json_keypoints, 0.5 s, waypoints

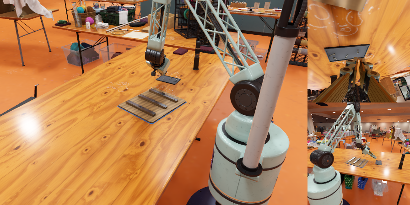R 636 -443 80, 21 -75 -62, 95 0 31, 5. Base. Camera -7 943 728, 39 -77 -50, -89 -46 1
{"arm": {"points": [610.8, -352.6, 154.5, 623.5, -443.2, 75.7, 647.7, -443.1, 83.6]}, "base": [0.0, 0.0, 0.000]}

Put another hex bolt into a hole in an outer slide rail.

{"arm": {"points": [634.9, -251.3, 185.4, 644.9, -325.9, 91.4, 653.8, -338.7, 104.8]}}
